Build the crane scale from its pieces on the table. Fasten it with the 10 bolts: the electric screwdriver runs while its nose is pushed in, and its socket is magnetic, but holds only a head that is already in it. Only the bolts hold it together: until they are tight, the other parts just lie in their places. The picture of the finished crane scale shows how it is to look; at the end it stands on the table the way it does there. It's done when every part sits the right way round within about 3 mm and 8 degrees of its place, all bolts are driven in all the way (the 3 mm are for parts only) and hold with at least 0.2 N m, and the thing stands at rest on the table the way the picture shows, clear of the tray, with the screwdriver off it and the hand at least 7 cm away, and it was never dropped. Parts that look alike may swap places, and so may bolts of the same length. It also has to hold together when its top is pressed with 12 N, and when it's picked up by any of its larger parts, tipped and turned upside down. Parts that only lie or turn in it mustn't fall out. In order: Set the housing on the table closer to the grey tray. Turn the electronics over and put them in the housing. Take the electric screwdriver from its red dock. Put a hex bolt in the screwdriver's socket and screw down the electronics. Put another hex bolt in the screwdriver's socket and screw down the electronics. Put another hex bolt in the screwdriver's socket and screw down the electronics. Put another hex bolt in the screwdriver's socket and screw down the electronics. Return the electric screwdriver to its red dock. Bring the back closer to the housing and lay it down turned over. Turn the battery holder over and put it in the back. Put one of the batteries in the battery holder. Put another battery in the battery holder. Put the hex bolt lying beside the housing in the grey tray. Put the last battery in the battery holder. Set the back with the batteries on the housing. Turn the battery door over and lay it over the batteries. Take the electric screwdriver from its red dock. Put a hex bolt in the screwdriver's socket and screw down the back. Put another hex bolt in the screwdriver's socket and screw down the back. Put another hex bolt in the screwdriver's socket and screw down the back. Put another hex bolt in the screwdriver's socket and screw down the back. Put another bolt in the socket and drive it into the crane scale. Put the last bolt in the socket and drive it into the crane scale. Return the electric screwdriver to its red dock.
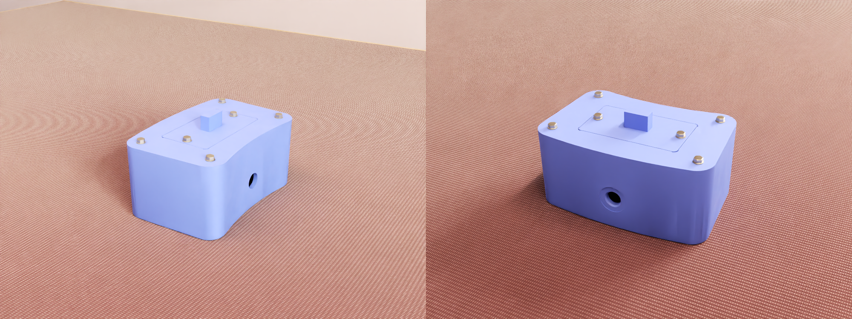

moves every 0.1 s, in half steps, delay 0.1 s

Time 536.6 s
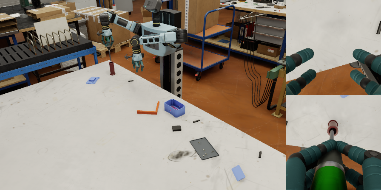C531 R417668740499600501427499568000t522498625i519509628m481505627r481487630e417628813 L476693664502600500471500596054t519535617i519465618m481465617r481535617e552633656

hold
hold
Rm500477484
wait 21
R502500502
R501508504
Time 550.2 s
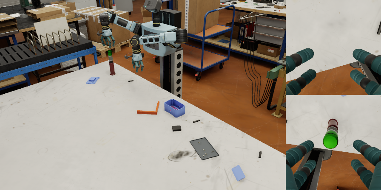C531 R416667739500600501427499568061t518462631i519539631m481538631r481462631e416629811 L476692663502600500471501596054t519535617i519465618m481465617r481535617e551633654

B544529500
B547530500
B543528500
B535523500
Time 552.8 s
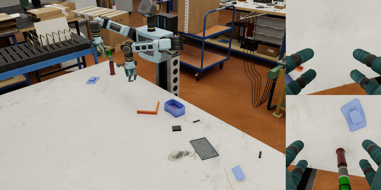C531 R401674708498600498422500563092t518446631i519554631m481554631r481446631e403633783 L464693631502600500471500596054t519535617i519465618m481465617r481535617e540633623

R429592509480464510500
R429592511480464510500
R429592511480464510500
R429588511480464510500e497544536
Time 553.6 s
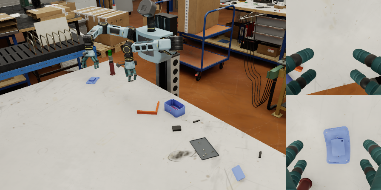C531 R378702710493597476404500529094t518445631i519555631m481554631r481445631e400648796 L464693631502600500471500596054t519535617i519465618m481465617r481535617e540633623

hold
R500502502
R502500500498500500500
hold
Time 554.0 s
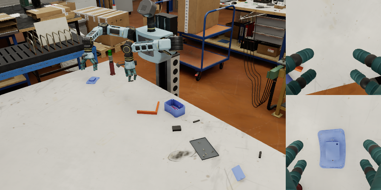C531 R375705711492596473403499525094t518445631i519555631m481554631r481445631e400650797 L464693631502600500471500596054t519535617i519465618m481465617r481535617e540633623

hold
hold
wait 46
R501506504504500501500t500511500i500490500m500490500r500511500
R503518507509500498500t500512500i500488500m500488500r500512500
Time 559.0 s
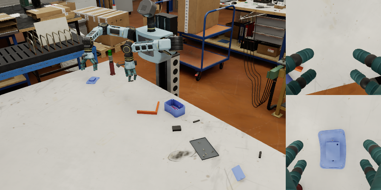C531 R375705711492596473403499525093t518445631i519554631m481554631r481445631e400650797 L464693631502600500471500596054t519535617i519465618m481465617r481535617e540633623

R504532509515498497500t500512500i500488500m500488500r500512500
R506540509519498496500t500511500i500489500m500489500r500512500
R508546510522498494500t500505500i500495500m500495500r500505500
R506546511522498494500t500505500i500495500m500495500r500505500
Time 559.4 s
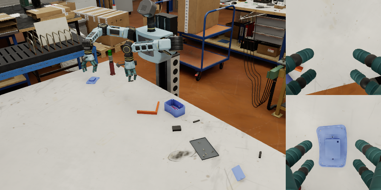C531 R376710712494598481403499524064t518461631i519541631m481540631r481460631e399650795 L464693631502600500471500596054t519535617i519465618m481465617r481535617e540633623

R508546512522498494500t500502500
R508544512522498494500t500506499i500491499m500491499r500509499
R508542510519498496500t500511499i500484498m500484498r500516498
R505538507515500497500t500499500i500499500m500499500r500501500
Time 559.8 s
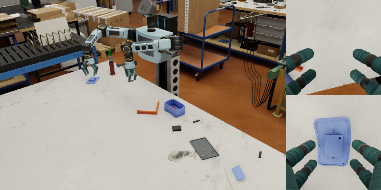C531 R377718714498600492403500523053t518466631i519535631m481534631r481465631e398652790 L464693631502600500471500596054t519535617i519465618m481465617r481535617e540633623

R503534507
R501530504504500501500m500508501
R501528504i500504500
R502526502m500502500r500498500
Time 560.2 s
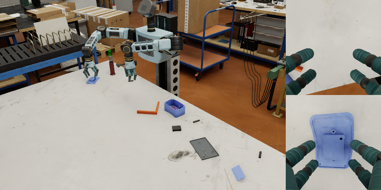C531 R377723715499600498403500523054t518464631i519534631m481534631r481466631e398654786 L464693631502600500471500596054t519535617i519465618m481465617r481535617e540633623

R500524502
R500524502
R500522502
R502516502
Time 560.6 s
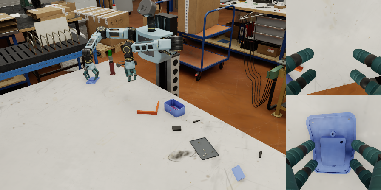C531 R377728715499600498403500523056t518464631i519536631m481536631r481464631e397655786 L464693631502600500471500596054t519535617i519465618m481465617r481535617e540633623

R502510502
R502506502
R502504502
hold
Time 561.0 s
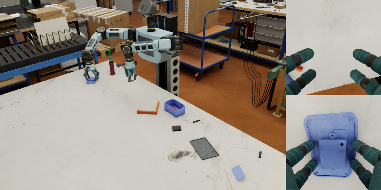C531 R377730715499600498403500523056t518464631i519536631m481536631r481464631e397656786 L464693631502600500471500596054t519535617i519465618m481465617r481535617e540633623

hold
hold
Rt500511500i500489500m500489500r500511500
Rt500512500i500488500m500488500r500512500
Rt500508500i500492500m500488500r500501500
Rt500504499i500493499m500493499r500506499
Rt500509498i500486497m500486497r500514497
Rt500513497i500479495m500479495r500521495
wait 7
R502498502
R502482502
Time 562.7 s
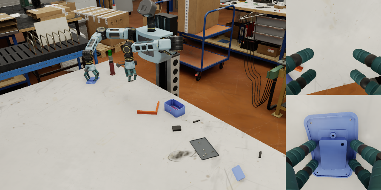C531 R377730715499600498403499523052t518466631i519534631m481534632r481466631e397656786 L464693631502600500471500596054t519535617i519465618m481465617r481535617e540633623

R504458501e502478502
R504422501
R504394501
R502378500
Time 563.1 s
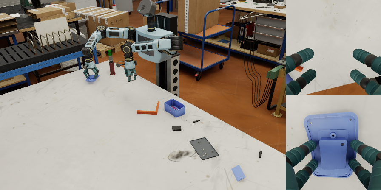C531 R377722715499600498403499523052t518466631i519534632m481534632r481466631e398654787 L464693631502600500471500596054t519535617i519465618m481465617r481535617e540633623

R503372496
R503384496
R503400496
R504432499
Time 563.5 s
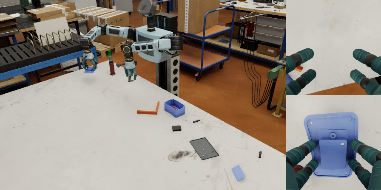C531 R377703715499600497403499523052t518466631i519534632m481534632r481466631e399647788 L464693631502600500471500596054t519535617i519465618m481465617r481535617e540632623

hold
hold
hold
hold
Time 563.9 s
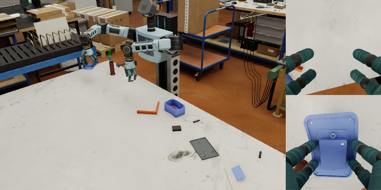C531 R377697715499600498403500523052t518466631i519534632m481534632r481466631e399645787 L464693631502600500471500596054t519535617i519465618m481465617r481535617e540632623

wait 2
B499502500
B496509500
B491520500
B485531501
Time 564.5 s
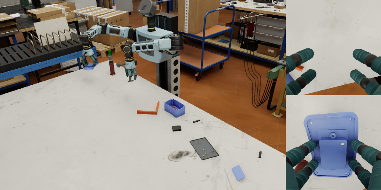C531 R379697714499600497403500523052t518466631i519534632m481534632r481466631e400645786 L466693631502600500471501596054t519535617i519465618m481465617r481535617e542632622

B481540501
B478547501
R502498500 B475554501
B473558502
